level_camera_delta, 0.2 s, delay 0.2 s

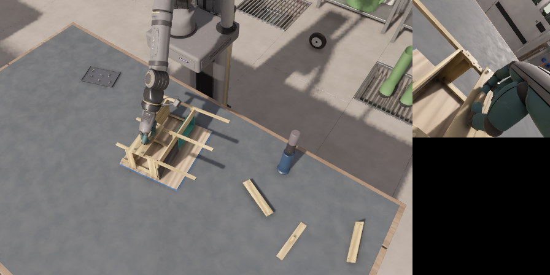R -185 1015 735, 0 100 -1, -43 -1 -90, 5, tips 15 27 91, 15 53 92, 5 38 53. Base. Camera 1138, 1 81 59, 100 -1 0

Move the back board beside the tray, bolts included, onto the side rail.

R501502501500500500495t501505498i501495497m500500501 B500500500
